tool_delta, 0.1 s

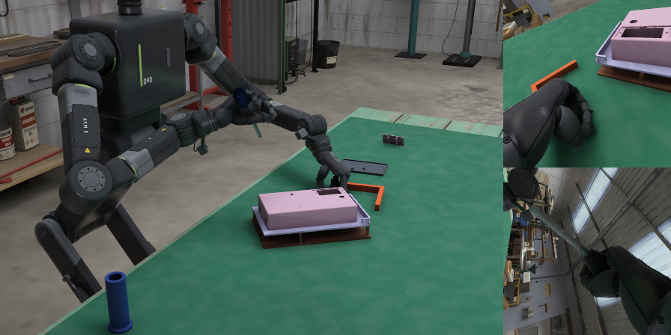R 41 439 1460, 93 10 -35, 35 -57 74, 0, tips 17 50 122, 23 58 124, 6 51 124, -10 38 75, -22 36 73. L 215 724 1581, -19 93 -31, -85 0 53, 0, tips 18 -39 106, 19 -52 107, 6 -44 65, -10 -42 58, -22 -41 52. Base. Camera 719, 0 37 93, 100 1 0

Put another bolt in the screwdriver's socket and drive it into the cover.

R500500500500501500501t500509496i499496499m500496498r500503492l501503487 L502501496t502486492i503513491m500500499r500499498l500500500 B500500500
